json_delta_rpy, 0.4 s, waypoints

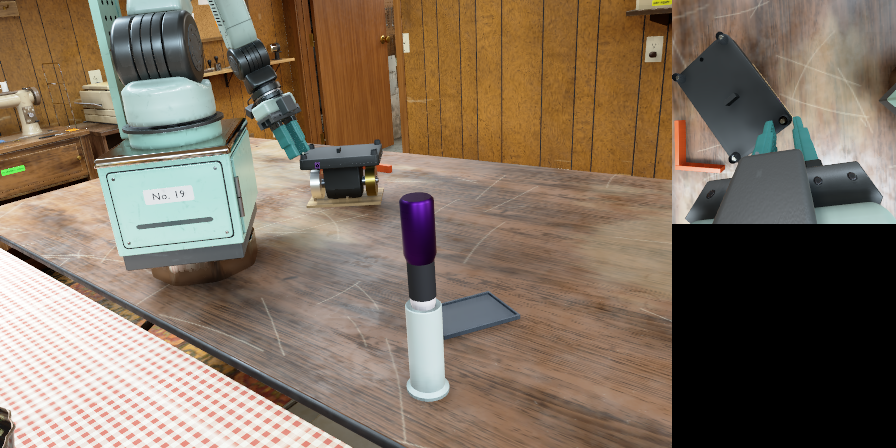R 182 263 133, 37 -22 -90, -62 -78 -6, 26. Camera 243 -975 408, 0 94 -35, 99 -4 -10

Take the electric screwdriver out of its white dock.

{"arm": {"position": {"x": 4.1, "y": -3.1, "z": 14.1}, "rotation": {"roll": -0.1, "pitch": 0.5, "yaw": 0.5}, "grip": 0.64}}
